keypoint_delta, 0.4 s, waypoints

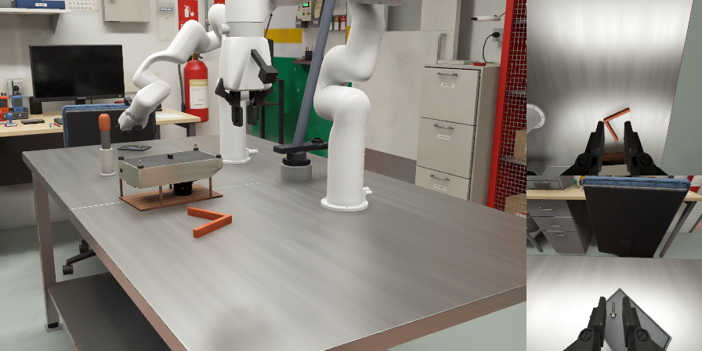R -541 363 2260, -44 57 70, 85 0 53, 21. L -37 148 1153, 0 100 0, -87 0 -50, 25. Camera 439, 0 23 97, 100 0 0

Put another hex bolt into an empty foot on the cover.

R493544506501502500502503499 L500500500500500500500499500
